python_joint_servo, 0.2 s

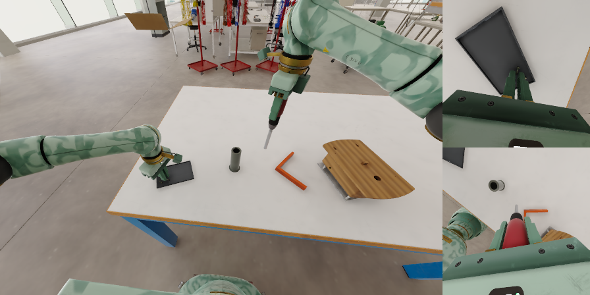R joints 106 23 -77 80 140 -131 44, 562 -119 1045, 1 2 -100, 87 -50 0, 35. L joints 82 53 -94 107 100 -90 156, 463 261 787, 0 0 -100, -96 29 0, 7. Torso joints 265. Base. Head 6 48. Camera 176 8 1298, 67 6 -74, 10 -100 0
right.servo_j([1.847, 0.409, -1.350, 1.388, 2.437, -2.286, 0.775])
right.gripper.move(0.035)
left.servo_j([1.429, 0.932, -1.632, 1.870, 1.742, -1.575, 2.722])
left.gripper.move(0.007)
torso.move(0.265)
base.move(0.000, 0.000, 0.000)
head.move(0.096, 0.833)

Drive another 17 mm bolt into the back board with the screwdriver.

right.servo_j([1.850, 0.409, -1.350, 1.387, 2.440, -2.287, 0.776])
right.gripper.move(0.024)
left.servo_j([1.419, 0.927, -1.634, 1.863, 1.730, -1.566, 2.712])
left.gripper.move(0.008)
